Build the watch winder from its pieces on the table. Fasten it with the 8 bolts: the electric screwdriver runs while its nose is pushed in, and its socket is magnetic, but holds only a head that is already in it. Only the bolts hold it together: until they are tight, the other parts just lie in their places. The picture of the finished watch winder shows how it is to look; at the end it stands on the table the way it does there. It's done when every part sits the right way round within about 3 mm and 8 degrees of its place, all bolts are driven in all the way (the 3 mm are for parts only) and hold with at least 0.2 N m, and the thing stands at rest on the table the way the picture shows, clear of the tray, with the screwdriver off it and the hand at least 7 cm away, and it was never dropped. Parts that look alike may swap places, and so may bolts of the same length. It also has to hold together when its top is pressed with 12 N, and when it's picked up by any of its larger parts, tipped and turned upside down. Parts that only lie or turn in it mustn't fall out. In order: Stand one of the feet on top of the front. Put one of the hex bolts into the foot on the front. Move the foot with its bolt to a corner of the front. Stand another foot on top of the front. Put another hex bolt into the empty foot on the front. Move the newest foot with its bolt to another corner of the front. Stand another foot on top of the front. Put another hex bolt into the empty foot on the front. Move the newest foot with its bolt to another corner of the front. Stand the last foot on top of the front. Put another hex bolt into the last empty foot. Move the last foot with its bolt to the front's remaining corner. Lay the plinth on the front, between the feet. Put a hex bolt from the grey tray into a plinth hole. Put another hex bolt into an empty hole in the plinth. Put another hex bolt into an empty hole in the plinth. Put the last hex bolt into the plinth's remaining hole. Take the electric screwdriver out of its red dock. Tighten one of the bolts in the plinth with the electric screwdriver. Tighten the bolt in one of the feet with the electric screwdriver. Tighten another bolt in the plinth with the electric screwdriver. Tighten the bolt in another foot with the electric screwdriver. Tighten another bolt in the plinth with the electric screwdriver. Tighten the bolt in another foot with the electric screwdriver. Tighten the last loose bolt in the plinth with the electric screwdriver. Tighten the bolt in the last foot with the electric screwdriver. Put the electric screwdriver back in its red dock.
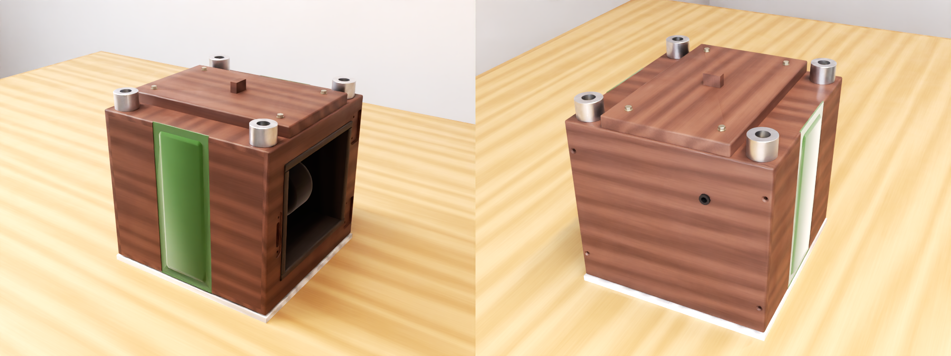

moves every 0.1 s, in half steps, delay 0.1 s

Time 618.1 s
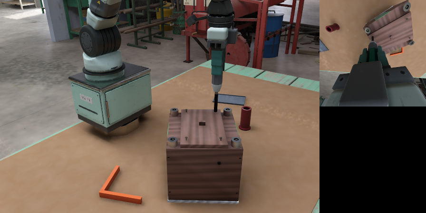C528 R534579454500600500461500408029e470486492

hold
hold
R500512500
hold
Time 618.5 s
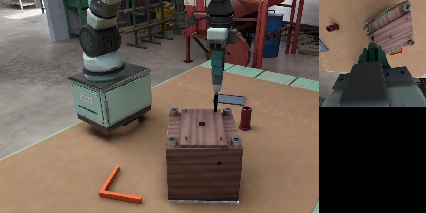C528 R533579454500600499461499408029e470486492

hold
R499512502
hold
hold
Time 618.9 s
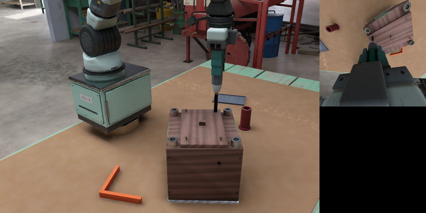C528 R533579454500600500461500408029e470486492

R502512501
hold
hold
R499512502
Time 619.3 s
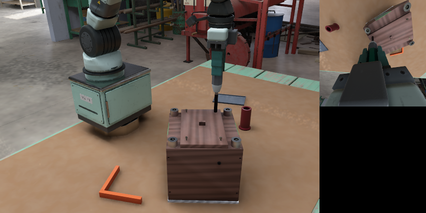C528 R534580454500600500461499408029e470486492

hold
hold
hold
hold
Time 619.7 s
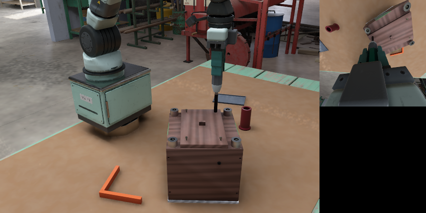C528 R533580454500600499461499408029e470486492

Re509502505
hold
hold
hold
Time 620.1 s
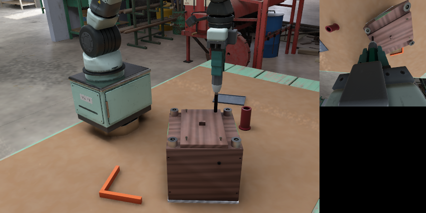C528 R534580454500600499461499408029e471486493

hold
hold
hold
hold
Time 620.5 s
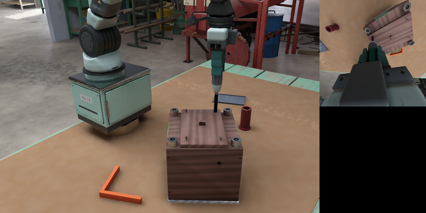C528 R534580454500600499461499408029e471486493

hold
hold
hold
hold
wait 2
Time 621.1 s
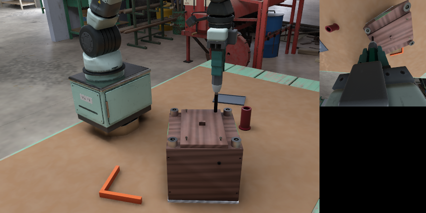C528 R534580454500600499461499408029e471486493

hold
hold
hold
hold
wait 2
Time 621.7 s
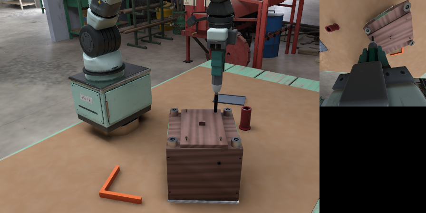C528 R534580454500600499461499408029e471486493

hold
hold
hold
hold
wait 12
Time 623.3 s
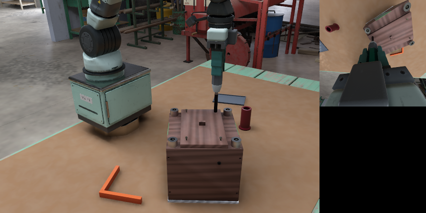C528 R534580454500600499461499408029e471486493

hold
hold
R500500500
R499480502
R504468500
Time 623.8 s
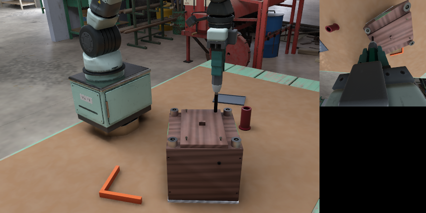C528 R534579454500600499461499408029e471486493

R513466499
R531472497
R550480497
R553490494
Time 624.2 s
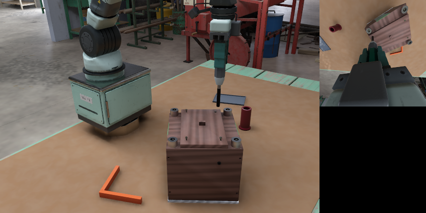C528 R537573454500600500461500408029e471486494

R544502495
R529510496
R515512499
R506508500
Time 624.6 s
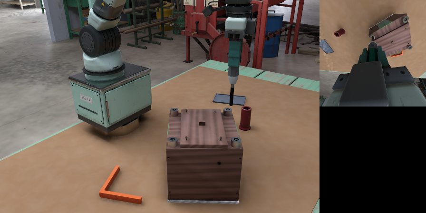C528 R546573453500600500461500408029e478490491

hold
hold
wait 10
R498498499
R495500502
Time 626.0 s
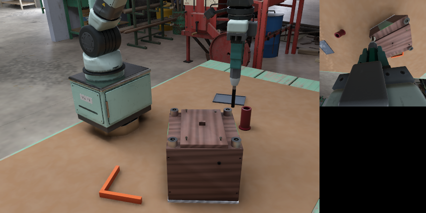C528 R546575453500600500461500408029e478491490

R492500505
R490500505
R490500505
R492502505
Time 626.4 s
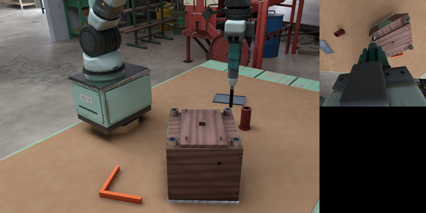C528 R545575454500600500461500408029e477490491

R492502505
R495504502
R497506501
R499508502
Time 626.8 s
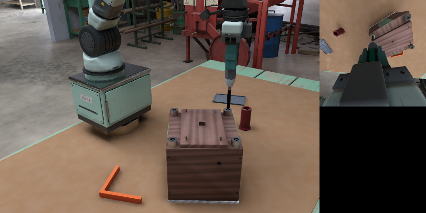C528 R543576454500600500461500408029e476489492

R500508500
R500508500
R500510500
R500498500
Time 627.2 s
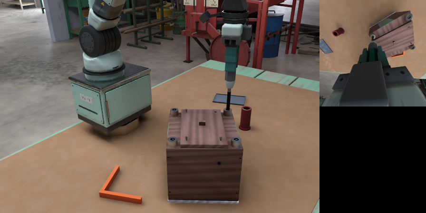C528 R543577455500600500461500408029e477489491

hold
hold
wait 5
R498500499
hold
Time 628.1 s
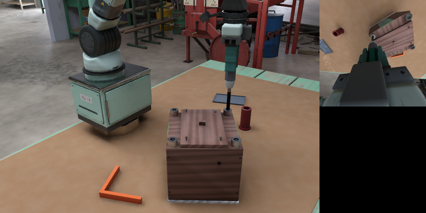C528 R543577455500600500461500408029e477489492

hold
R500500500
hold
hold
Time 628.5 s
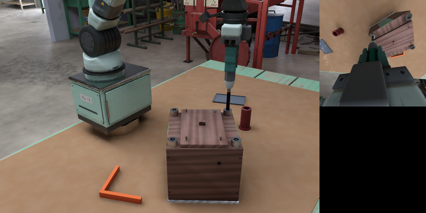C528 R543577454500600500461500408029e476489491

hold
hold
R500502500
R500504500
R500508500
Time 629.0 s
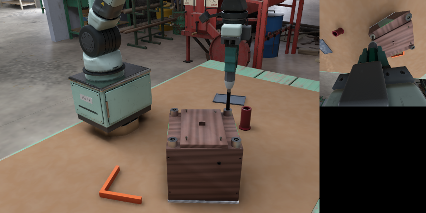C528 R543577454500600499461500408029e476489492

hold
R499508502
R499508502
R499510502
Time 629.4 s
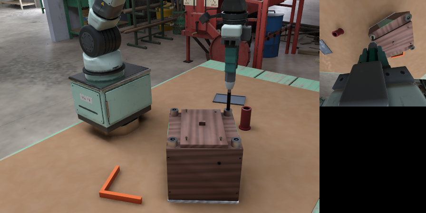C528 R543578454500600499461499408029e477489492

hold
R500508500
hold
R500508500
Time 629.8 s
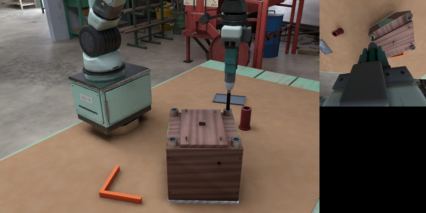C528 R543579454500600500461500408029e477489491

R500510500
hold
hold
R500510500
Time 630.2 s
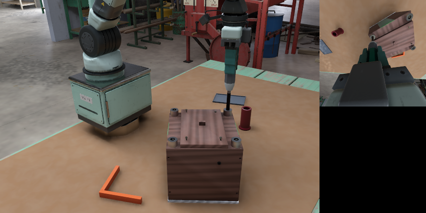C528 R543579454500600500461500408029e477490491

hold
hold
hold
hold
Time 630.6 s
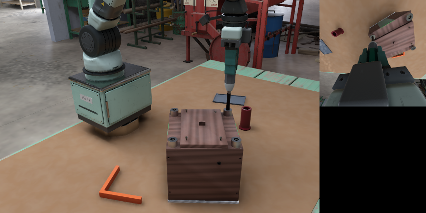C528 R543579454500600500461500408029e477490491

hold
hold
hold
R500510500
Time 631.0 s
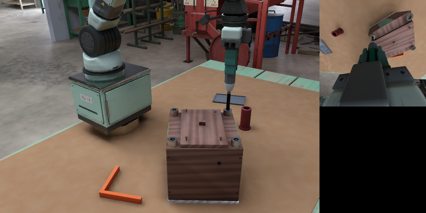C528 R543579454500600500461500408029e477490491

hold
R500512500
hold
R499512502
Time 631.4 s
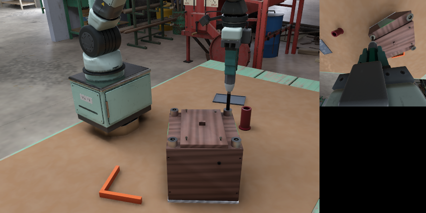C528 R543580454500600500461500408029e477490491

hold
R500512500
R500514500
hold
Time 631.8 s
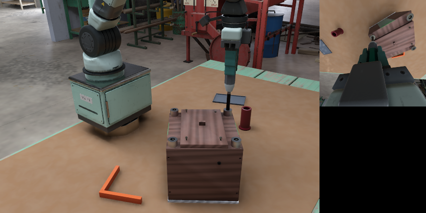C528 R543580454500600499461499408029e477490491

hold
hold
hold
hold
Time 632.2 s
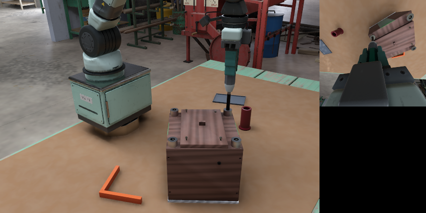C528 R543580454500600500461499408029e477490491

hold
R500514500
hold
hold
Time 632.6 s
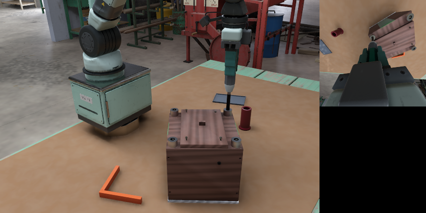C528 R543580454500600500461499408029e478490491

hold
hold
hold
R499514502
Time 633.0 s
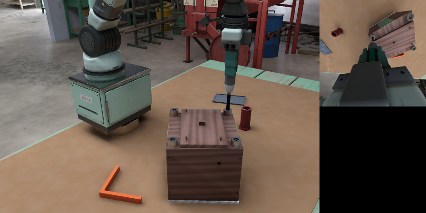C528 R543580454500600500461500408029e478490491

hold
hold
hold
hold
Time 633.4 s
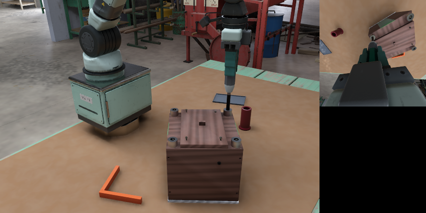C528 R543581454500600499461499408029e478490491

R500514500
hold
hold
hold
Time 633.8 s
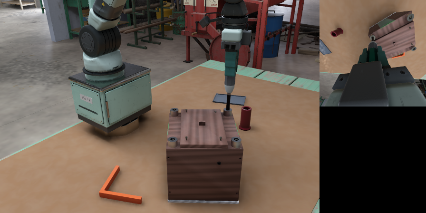C528 R543581454500600499462499408029e478490491

hold
hold
Re508502507
hold
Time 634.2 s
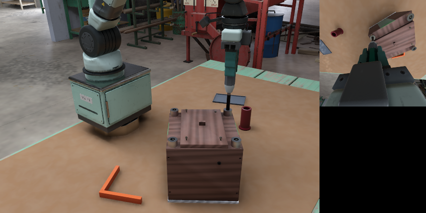C528 R543581454500600500461499408029e478490491

hold
hold
hold
hold
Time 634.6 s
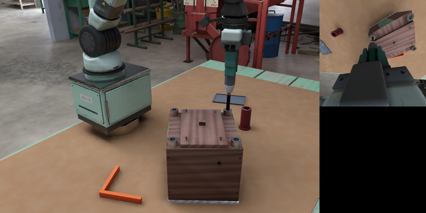C528 R543581454500600500461499408029e478490492

hold
hold
hold
hold
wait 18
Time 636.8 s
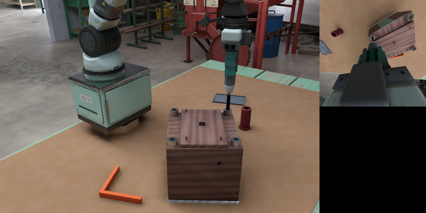C528 R543581454500600500461499408029e478490492

hold
hold
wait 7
R499512502
R497492501
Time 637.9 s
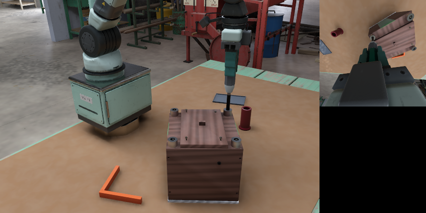C528 R543581454500600499461499408029e478490492

R496466500
R484456498500504500500
R468460499500508500500
R441472499500518500500
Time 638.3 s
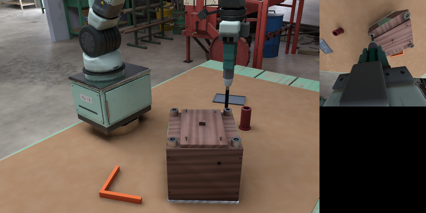C528 R541574454500600499459499409029e476488493

R413478500502528501500
R406486499502532501500
R412490501500530500500
R427498503499524502500
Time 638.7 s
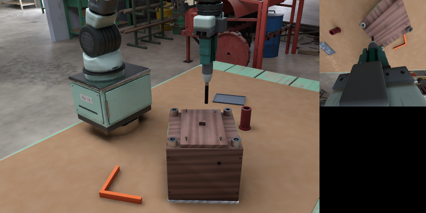C528 R524571454501600500442500418029e465482499

R441502504499518502500
R461504502500514500500
R476504502500508500500
R489504500
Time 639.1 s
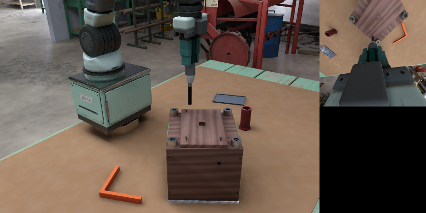C528 R513572455500600500432500426029e458479504

hold
hold
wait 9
R499498502
R499500504
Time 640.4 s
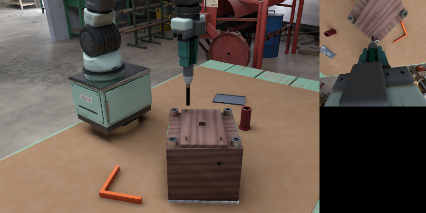C528 R512572455500600500432500426029e457479504

R495504507
R495504507
R496504505
R497506503
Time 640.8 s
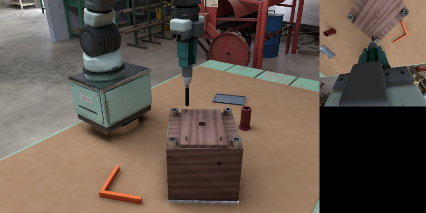C528 R511573456500600499432500427029e457478505

R497508501
R500510500
R501510498
R500510500
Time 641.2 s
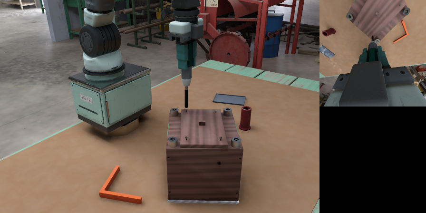C528 R511575456500600500432500426029e457479504

R500508500
R500508500
R502510501
R500496500
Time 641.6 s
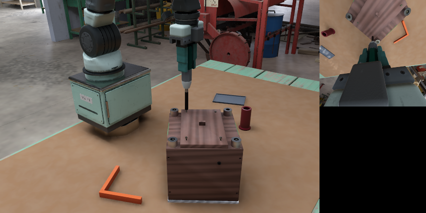C528 R511577456500600500432500427029e458479504

R500494500
hold
hold
hold
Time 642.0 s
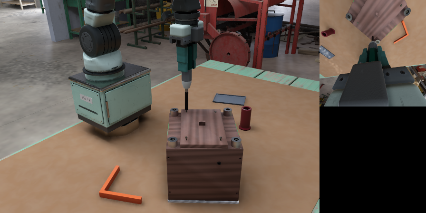C528 R511577456500600499432499427029e458479504

hold
R501500503
R501504503
R500508500
R500510500
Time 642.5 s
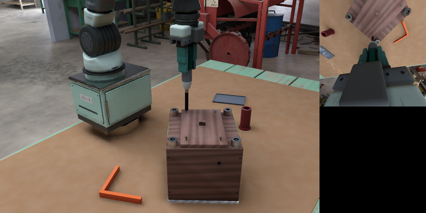C528 R511577456500600499432499426029e458479504

R500512500
hold
hold
R499508502
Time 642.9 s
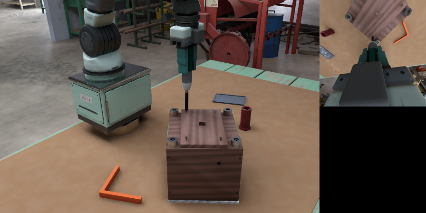C528 R511578456500600499432499426029e458479503

hold
hold
R499508502
hold
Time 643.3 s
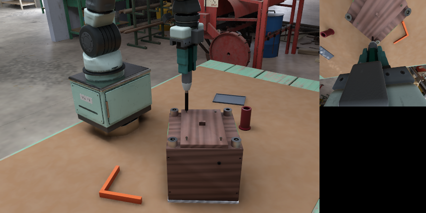C528 R511578456500600499432499426029e458479503

R499508502
hold
R499510502
hold
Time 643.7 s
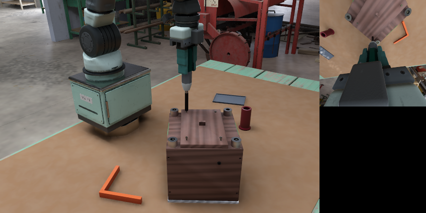C528 R511578456500600499432499426029e458479503

hold
hold
hold
hold
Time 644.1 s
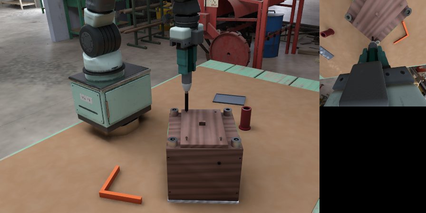C528 R511579456500600499432499426029e458479503

hold
hold
hold
R499510502
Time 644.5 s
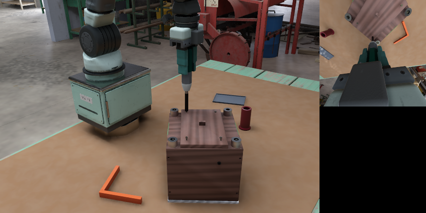C528 R511579456500600499432499426029e458479503

hold
R501510503
R501510503
hold
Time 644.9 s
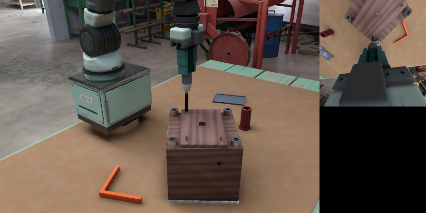C528 R511579456499600499432499426029e458479503

R499510502
R499512502
hold
hold
